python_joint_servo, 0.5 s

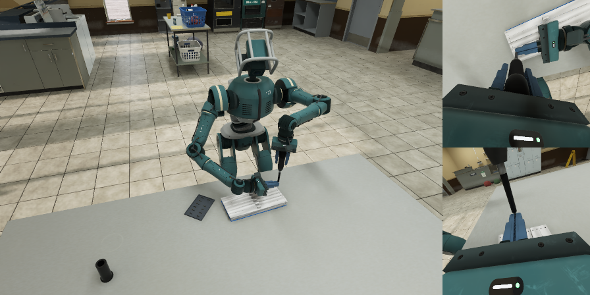R joints 46 34 -63 74 -37 55 -96, 498 -32 94, 0 99 -16, 100 0 0, 1. L joints 101 6 -92 72 -80 92 36, 497 -22 235, 0 0 -100, -50 -87 0, 35. Torso joints 356. Base. Camera 1366 -572 999, -79 23 -57, 28 96 0
right.servo_j([0.802, 0.598, -1.102, 1.295, -0.651, 0.956, -1.684])
right.gripper.move(0.001)
left.servo_j([1.758, 0.110, -1.610, 1.259, -1.393, 1.610, 0.622])
left.gripper.move(0.035)
torso.move(0.356)
base.move(0.000, 0.000, 0.000)

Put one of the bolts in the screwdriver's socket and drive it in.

right.servo_j([0.802, 0.598, -1.097, 1.298, -0.643, 0.958, -1.687])
right.gripper.move(0.000)
left.servo_j([1.752, 0.111, -1.613, 1.260, -1.393, 1.607, 0.621])
left.gripper.move(0.000)
